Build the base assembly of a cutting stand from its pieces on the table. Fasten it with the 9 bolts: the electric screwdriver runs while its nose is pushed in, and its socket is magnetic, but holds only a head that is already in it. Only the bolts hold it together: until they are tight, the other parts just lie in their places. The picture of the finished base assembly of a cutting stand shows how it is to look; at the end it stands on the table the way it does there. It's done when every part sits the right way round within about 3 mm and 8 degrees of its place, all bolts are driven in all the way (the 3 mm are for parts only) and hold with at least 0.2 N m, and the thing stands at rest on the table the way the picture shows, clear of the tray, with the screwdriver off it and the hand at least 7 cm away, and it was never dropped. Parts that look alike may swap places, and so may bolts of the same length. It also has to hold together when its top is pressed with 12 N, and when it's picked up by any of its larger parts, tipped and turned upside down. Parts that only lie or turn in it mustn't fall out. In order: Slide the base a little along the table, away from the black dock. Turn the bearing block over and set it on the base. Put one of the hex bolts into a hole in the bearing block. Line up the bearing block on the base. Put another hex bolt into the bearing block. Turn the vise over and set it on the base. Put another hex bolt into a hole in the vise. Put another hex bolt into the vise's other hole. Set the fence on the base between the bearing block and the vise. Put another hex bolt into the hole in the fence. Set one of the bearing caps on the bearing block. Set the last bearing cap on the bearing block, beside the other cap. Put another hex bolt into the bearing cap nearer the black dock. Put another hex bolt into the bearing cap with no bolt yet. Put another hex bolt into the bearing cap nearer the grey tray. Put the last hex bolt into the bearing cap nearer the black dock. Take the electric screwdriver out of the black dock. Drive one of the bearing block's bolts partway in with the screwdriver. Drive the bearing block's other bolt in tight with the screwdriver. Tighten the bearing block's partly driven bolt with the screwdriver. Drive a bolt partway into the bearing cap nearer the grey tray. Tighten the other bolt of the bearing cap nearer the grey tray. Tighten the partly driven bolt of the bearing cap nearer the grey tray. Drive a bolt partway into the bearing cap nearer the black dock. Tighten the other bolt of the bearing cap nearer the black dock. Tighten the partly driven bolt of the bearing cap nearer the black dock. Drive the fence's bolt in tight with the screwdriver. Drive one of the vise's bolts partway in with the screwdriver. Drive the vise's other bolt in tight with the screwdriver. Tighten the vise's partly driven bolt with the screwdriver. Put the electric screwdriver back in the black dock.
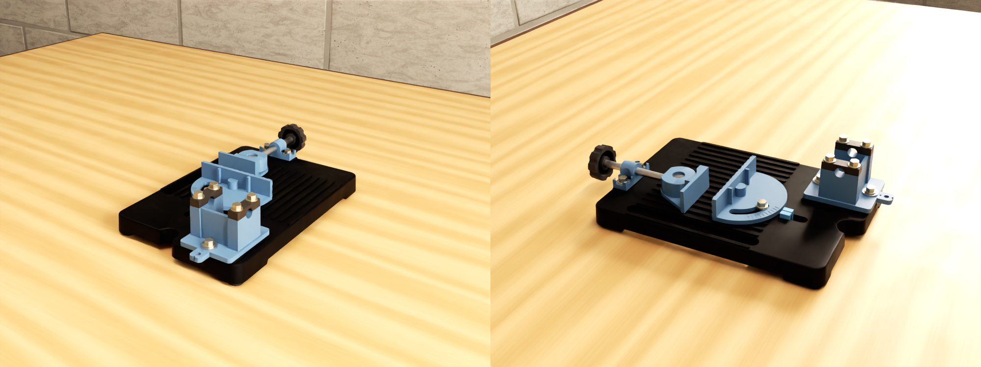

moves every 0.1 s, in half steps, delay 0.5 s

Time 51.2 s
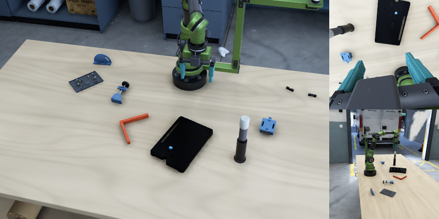C544 R518739537499600500403500526094e515691614

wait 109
R500512496500494500500
R503530490500484500500
R504548483500476500500
R504560479500470500500
R506572476500466500500
R508582473500460500500
R510590470500456500500
R510592470500456500500
R508590471498456501500
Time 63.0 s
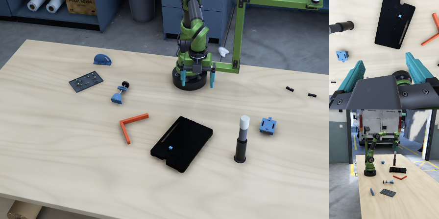C544 R519749534500600500400500509094e515692611

R508590471497456499500
R507588469499456498500
R505588470500456500500
R508586471498456501500
R508584471500458500500
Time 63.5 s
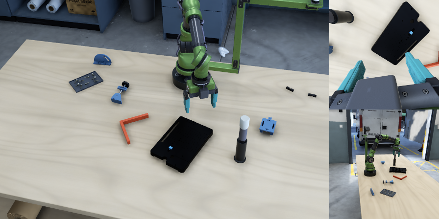C544 R521773526499600500405499469094e514696601

R508576473500462500500
R508568477498466501500
R505556481497472499500
R504544483499478498500
R503526490500486500500
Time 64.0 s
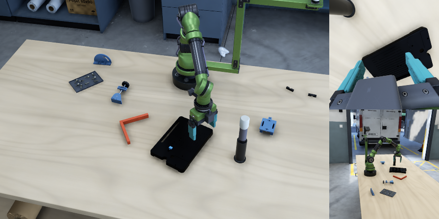C544 R523797518500600500426500432094e513705586

R501510497
hold
hold
hold
hold
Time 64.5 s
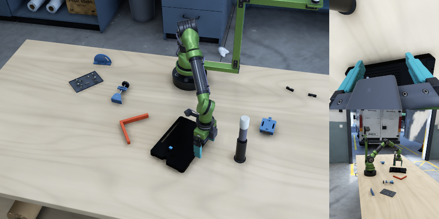C544 R524811513500600500445500417094e512713578

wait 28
R500502500
R497512499
R494526500
R494532500500502500500
R496530500
R496526501
R497518503
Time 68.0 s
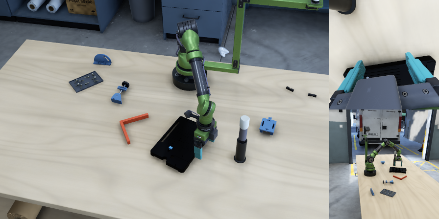C544 R524812513500600500445500416094e512713577

R493510505
R491504506
R491500506
R490500508
R486500512
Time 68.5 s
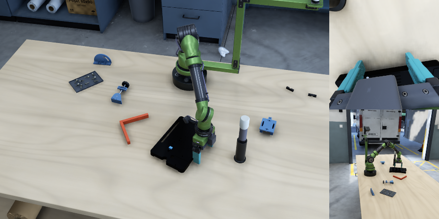C544 R523819513500600500444500417094e511716575

R481502516
R475502523
R471502529
R468504532
R464506534
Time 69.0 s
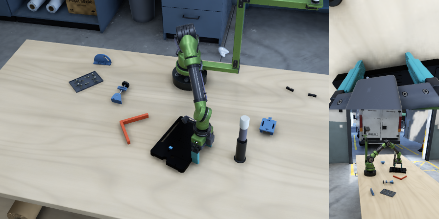C544 R522820514501600499445499417094e510715575

R463506536
R463506536
R461508537
R459508538
R459508538
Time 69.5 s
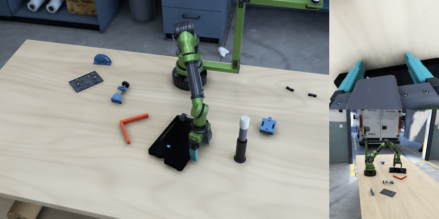C544 R519820518502600497446499416094e508712578

R458508536
R464508528
hold
hold
hold
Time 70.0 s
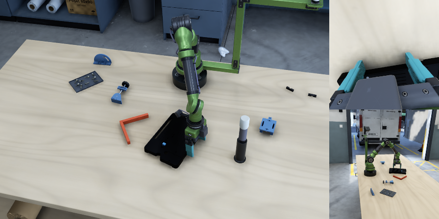C544 R516819523503600497447499415094e506710581

hold
hold
hold
hold
hold
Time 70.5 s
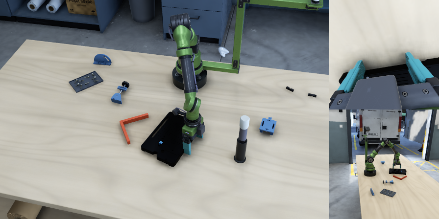C544 R514819525502600498447499415094e505709583

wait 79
R488504507503506503500
R497502503503504501500
R504494499501502502500
R507482495500500500500
R513464495500500500489
R516452498501500502500
R534456504502498506500
R560472510503496507500
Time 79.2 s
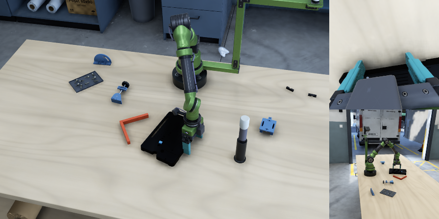C544 R514819526502600498447499415094e505708583

R581486513504496511500
R590492514507494512500
R594494514507494512500
R595494516506494510500
R597494515504494511500
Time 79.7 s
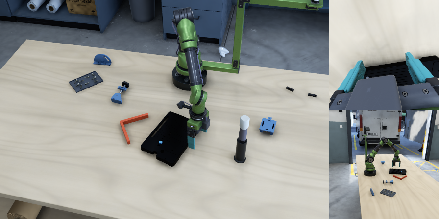C544 R522809526498600499449498414094e511704587

R597494515505494513500
R595494516507494512500
R595496516507494512500
R597496515506494510500
R597496515506494510500
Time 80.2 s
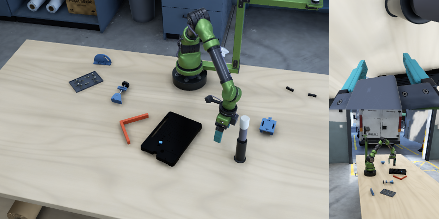C544 R545807529488599504453498412083e522706585

R594494514507494512500
R595494516507494512500
R590494515506494510500
R583494514506494510500
R574496511506496509500
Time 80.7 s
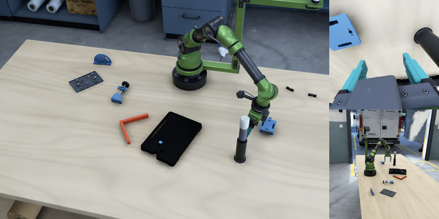C544 R572806533476597509458498409083e539714581

R558496509503496507500
R537498507501498504500e530552499
hold
R502500499
hold
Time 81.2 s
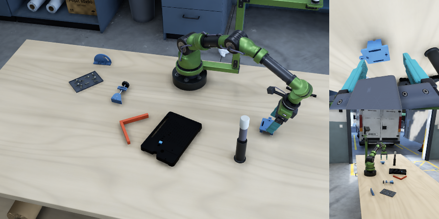C544 R597804537465593514463500407083e559730580

hold
hold
hold
hold
hold
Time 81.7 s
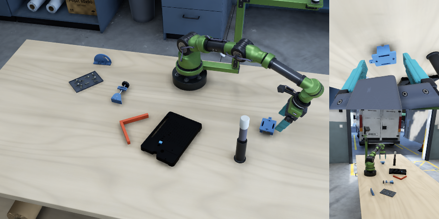C544 R603804539462592514464500407083e566741580

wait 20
R498504501
R493516505500502500500
R488526507
R486532508500502500500
R485532506
R487530505
R491524504
R494518502
R496512501
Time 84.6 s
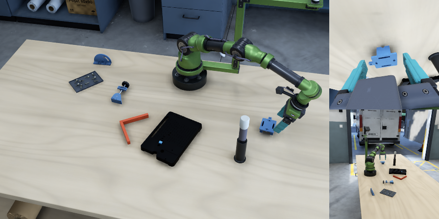C544 R602808540462592515463500407083e564739580

hold
hold
R499500498500500500460
R499500498500500500460
R500500500500500500460
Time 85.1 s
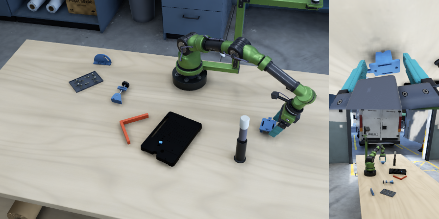C544 R599814541462592515463500407083e563738578

hold
R500500500500500500490
R500500500500500500490
R500500500500500500490
hold
hold
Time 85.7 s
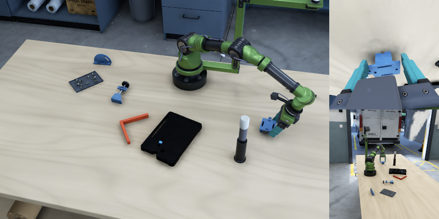C544 R599815541463592515463500407068e562738578

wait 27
R500494500
R500480500
R498462501502500499500
R497446499502498495500
R495442498503496486500
R488446498507490469500
R480456499508486456500
R478468498507484448500
R476480499507482443500
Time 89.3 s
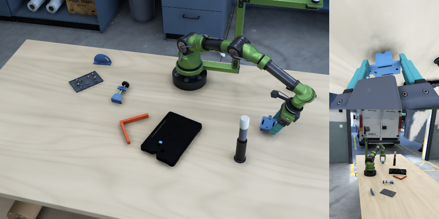C544 R599811541463592515463500407068e562736579

R473486498505482442500
R473490496503482443500
R473492496501482444500e390492490
R471494499498482442500
R471496499496484441500
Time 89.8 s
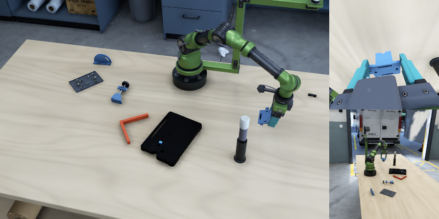C544 R595799540493598517475515404068e543719579

R471500497494486442500
R470504495491486441500
R473510496490488444500
R477520496491492450500
R483526496491494461500
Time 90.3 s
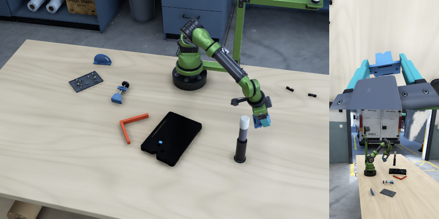C544 R587797540547585522507521403068e507715576

R491530499494496474500
R496526500497498488500
hold
hold
R501500502502500499500
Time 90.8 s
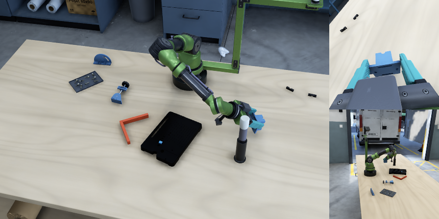C544 R580799539580556522523506403068e482732572

R501500502
hold
R500498500499500498500
hold
hold
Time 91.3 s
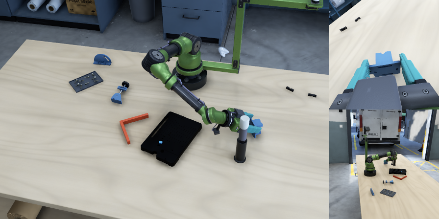C544 R579804538585547522526500403068e477742570

hold
hold
hold
hold
hold
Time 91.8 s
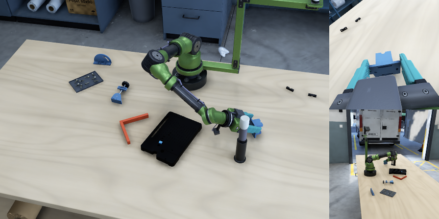C544 R579805539586546522526500403068e476743570

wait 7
R500502500500500500500
R500508500499500503500
R500510500
R498508501
R497506499500500500500
R499504498
R500504500
R500506500
R500506500
R500506500
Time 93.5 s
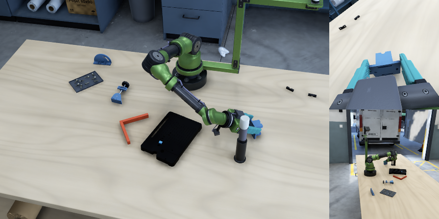C544 R579807539585548522526499403068e477743570

hold
R500498500
hold
hold
hold
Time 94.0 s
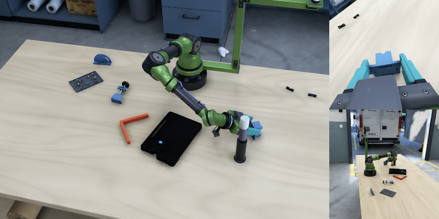C544 R579808539585548522526499403068e477744569

hold
hold
hold
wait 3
R500500500500500500514
R500500500500500500512
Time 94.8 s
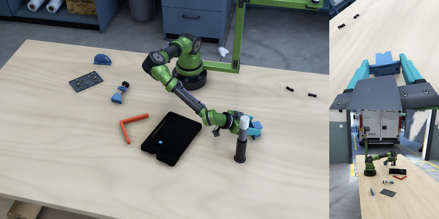C544 R579808539585548522526499403068e477744569

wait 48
R497500499
R490494497
R480484493500500500471
R471474492499500503500
R469466493498500505500
R484464498496500517500
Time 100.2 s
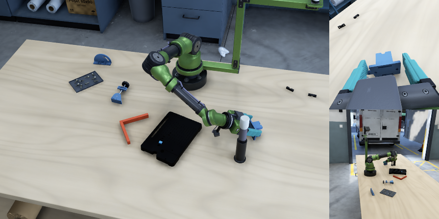C544 R579808539585548522526499403080e477744569

R503466501492500533500
R517476504489498548500
R519488505486500555500
R520494507484500556500
R519498505484500556500
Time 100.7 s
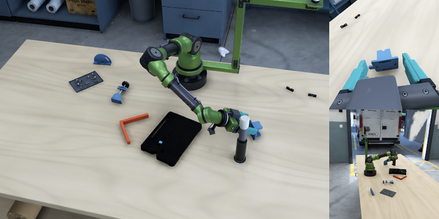C544 R573803537584550522525499403080e475739573

R519500505485500558500
R517502506485500558500
R517502504484500556500
R519500503484500556500
R519500505485500558500
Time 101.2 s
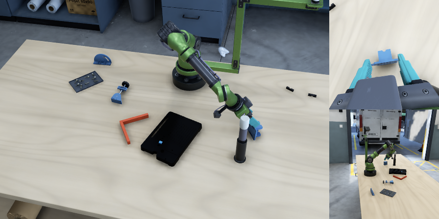C544 R577797538550585513526500403051e503710581

R519502505485500558500
R517504506485498558500
R517504506484498556500
R515504505487500553500
R513506506487500548500e580560500
